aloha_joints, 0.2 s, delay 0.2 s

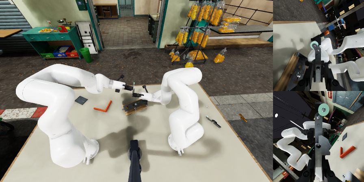R joints 23 35 -16 135 105 115 -107, 421 -31 165, 0 95 31, 50 27 -83, 14. L joints 59 12 -46 131 90 75 -75, 467 14 209, -5 -94 -34, -49 -27 83, 27. Camera -83 -6 805, 65 -5 -76, -8 -100 0
[1.032, 0.204, -0.804, 2.278, 1.572, 1.301, -1.306, 0.31, 0.397, 0.617, -0.278, 2.364, 1.838, 2.003, -1.865, 0.16]

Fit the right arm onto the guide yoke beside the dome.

[1.051, 0.209, -0.781, 2.289, 1.620, 1.262, -1.315, 0.31, 0.398, 0.617, -0.278, 2.364, 1.837, 2.003, -1.866, 0.09]
